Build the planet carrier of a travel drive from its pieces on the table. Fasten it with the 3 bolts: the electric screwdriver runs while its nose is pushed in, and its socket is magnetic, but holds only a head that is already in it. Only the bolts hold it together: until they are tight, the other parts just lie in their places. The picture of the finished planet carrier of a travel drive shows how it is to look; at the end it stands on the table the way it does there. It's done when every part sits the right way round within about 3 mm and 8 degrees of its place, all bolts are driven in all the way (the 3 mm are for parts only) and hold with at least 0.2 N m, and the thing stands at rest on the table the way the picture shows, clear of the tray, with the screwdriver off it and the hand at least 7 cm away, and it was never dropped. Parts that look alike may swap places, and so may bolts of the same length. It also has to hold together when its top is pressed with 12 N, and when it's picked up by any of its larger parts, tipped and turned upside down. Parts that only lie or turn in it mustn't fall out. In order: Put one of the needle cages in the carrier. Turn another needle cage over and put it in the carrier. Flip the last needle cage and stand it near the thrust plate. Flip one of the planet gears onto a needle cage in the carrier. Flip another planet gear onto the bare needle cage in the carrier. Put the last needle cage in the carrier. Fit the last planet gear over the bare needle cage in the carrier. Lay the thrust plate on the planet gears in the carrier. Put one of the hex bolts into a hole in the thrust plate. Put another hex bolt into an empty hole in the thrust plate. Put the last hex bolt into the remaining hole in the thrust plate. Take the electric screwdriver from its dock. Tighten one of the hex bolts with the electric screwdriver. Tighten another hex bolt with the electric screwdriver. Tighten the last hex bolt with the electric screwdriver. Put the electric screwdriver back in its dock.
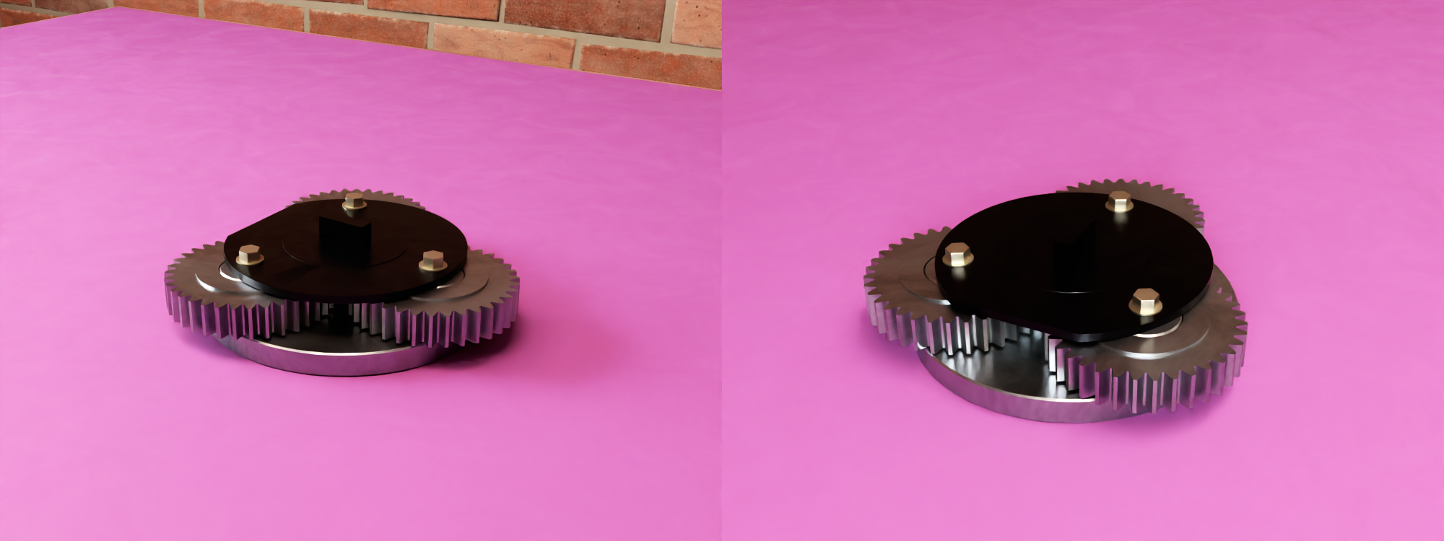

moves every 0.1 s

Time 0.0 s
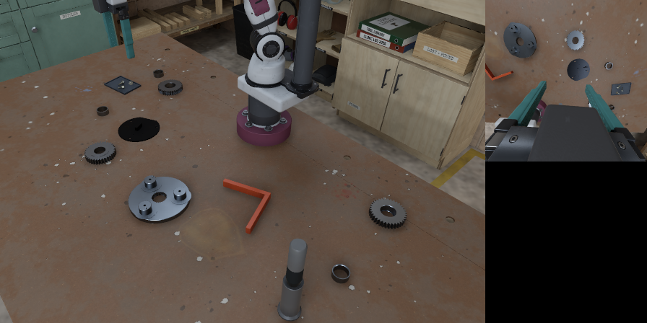C540 R425616492500600499434501575080

hold
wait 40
R498503502500503500474
R495508505500508500500
R490516511500516500500
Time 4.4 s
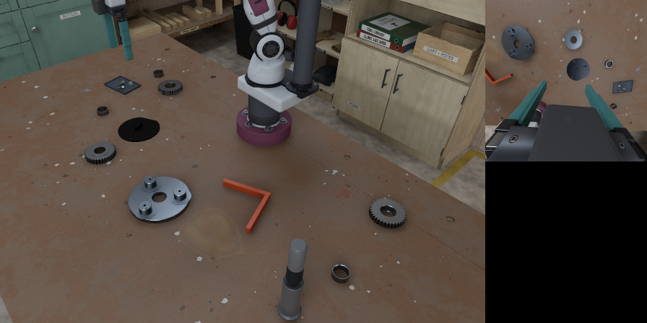C540 R424618493500600499440501580071

R484524517500526500500
R479531522500534500500
R476536526500540500500
R474540528501543501500
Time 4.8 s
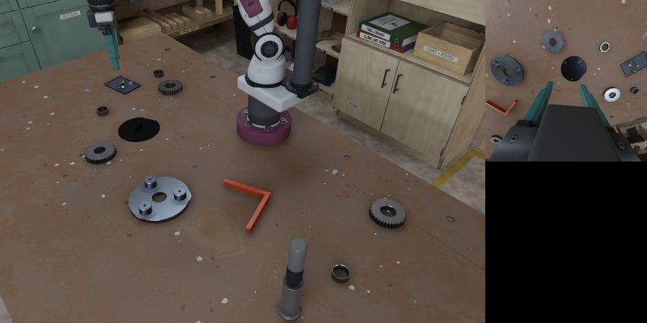C540 R416629501501600499478501598054

R474542528501544501500
R474542527501544501500
R474540526501544501500
R474540527501544501500
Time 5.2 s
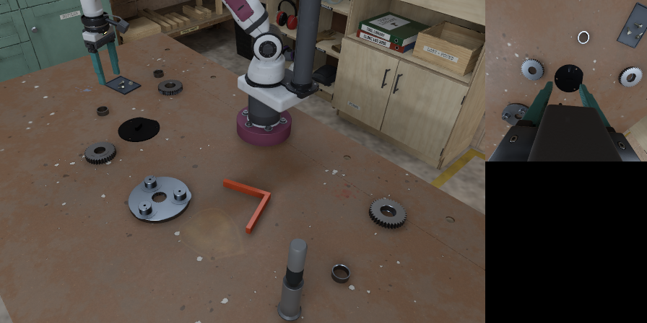C540 R405648514501600500546500589054

R474541528500544501500
R474542527500544502500
R474541525501544502500
R474540525501544501500
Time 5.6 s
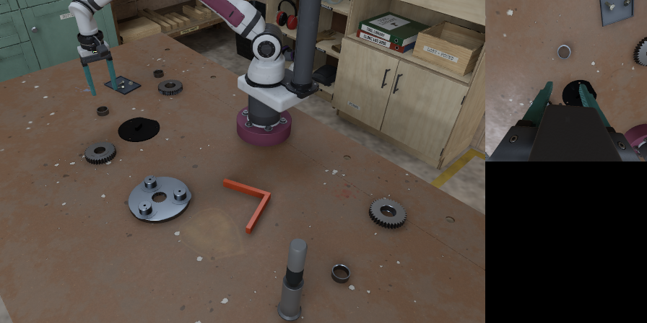C540 R395665526501600499590499545054

R473539527501543501500
R476535526501537502500
R482529521501528502500
R488520515501518502500
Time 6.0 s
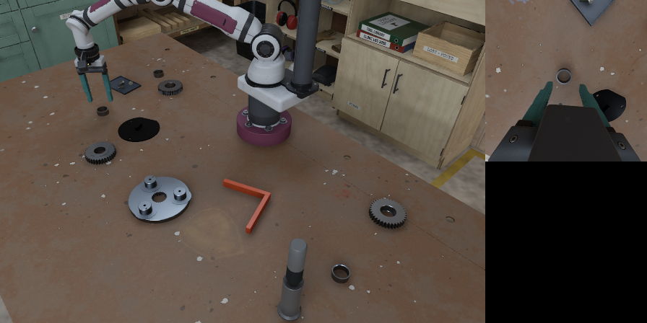C540 R388678534501600500600499502054

R493512508500510501500
R497505503
hold
R500500500501500501500
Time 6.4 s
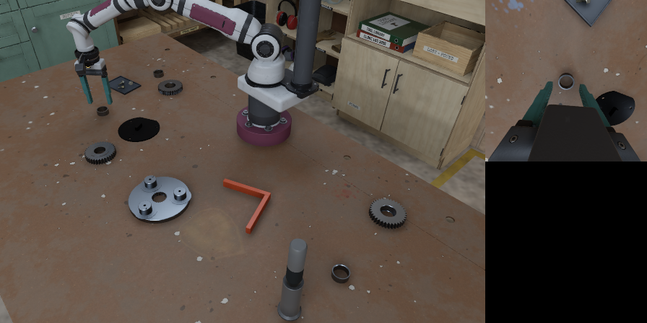C540 R386681537500600500600500493054

hold
hold
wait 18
R500501500
R500504500
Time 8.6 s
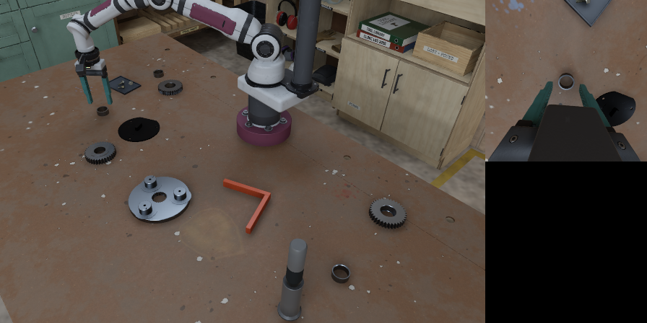C540 R386681536500600500600500493054

R500509500
R500514500
R501516500
R501516500
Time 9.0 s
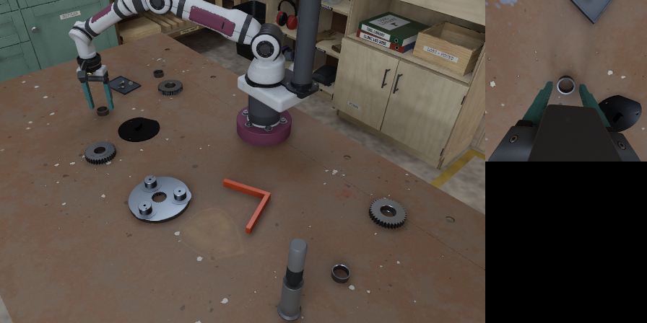C540 R387687536500600500600500493054

R501513500
R500508500
R500505500
hold
